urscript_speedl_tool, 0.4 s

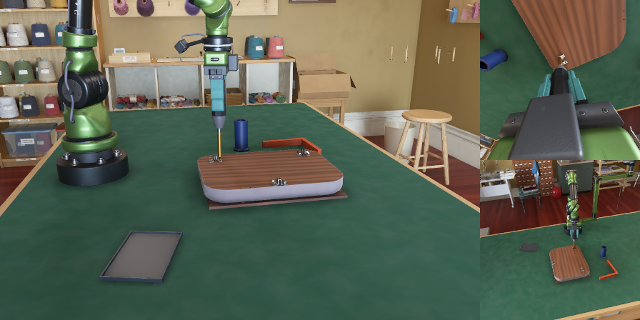R -52 197 1015, 0 100 0, -8 0 -100, 32. Camera 375, 0 32 95, 100 1 0

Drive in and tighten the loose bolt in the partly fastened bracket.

speedl(in_tool([0.000, 0.000, 0.000, 0.00, 0.00, 0.00]), a=5)
rq_move(252)
